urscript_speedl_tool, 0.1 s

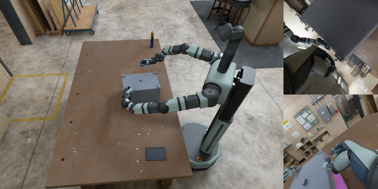R -1 1018 1248, -53 12 -84, -84 9 54, 5, tips 14 26 91, 15 52 92, 5 36 62, -8 34 55. L -134 1035 994, -56 14 81, -83 -9 -56, 0, tips 14 -33 91, 16 -44 91, 5 -37 58, -9 -35 51. Base. Camera 1251, 0 75 67, 100 0 0

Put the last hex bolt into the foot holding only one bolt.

speedl(in_tool([-0.024, 0.002, 0.003, 0.00, 0.00, 0.00]), a=5) # right
rq_move(240) # right
set_thumb([0.000, 0.000, 0.000]) # right
set_index([0.000, 0.000, 0.000]) # right
set_middle([0.000, 0.000, 0.000]) # right
set_ring([0.000, 0.000, 0.000]) # right
speedl(in_tool([0.023, -0.001, 0.002, 0.00, 0.00, 0.00]), a=5) # left
rq_move(255) # left
set_thumb([0.000, 0.000, 0.000]) # left
set_index([0.000, 0.000, 0.000]) # left
set_middle([0.000, 0.000, 0.000]) # left
set_ring([0.000, 0.000, 0.000]) # left
set_base([0.000, 0.000, 0.00])
